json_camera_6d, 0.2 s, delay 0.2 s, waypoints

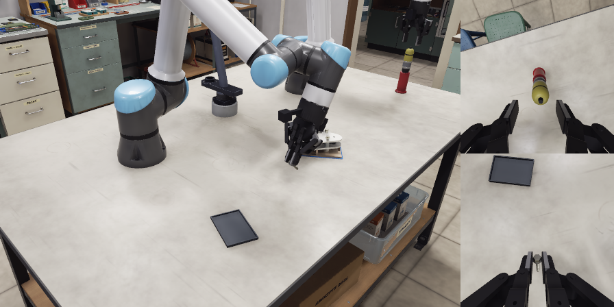R 167 5 1056, -33 90 27, -50 -41 76, 13. L 747 -473 1642, -1 87 50, 50 44 -75, 56. Camera 628, 0 -87 -50
{"right": {"position": [0.167, 0.005, 1.056], "rotation": [-0.803, -0.113, -0.585, -0.498, -0.412, 0.763], "gripper": 0.013}, "left": {"position": [0.747, -0.473, 1.642], "rotation": [0.866, -0.245, 0.435, 0.499, 0.436, -0.749], "gripper": 0.056}}

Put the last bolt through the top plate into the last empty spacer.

{"right": {"position": [0.196, -0.018, 1.084], "rotation": [-0.752, -0.235, -0.616, -0.493, -0.420, 0.762], "gripper": 0.000}, "left": {"position": [0.747, -0.473, 1.641], "rotation": [0.866, -0.244, 0.436, 0.499, 0.435, -0.749], "gripper": 0.056}}
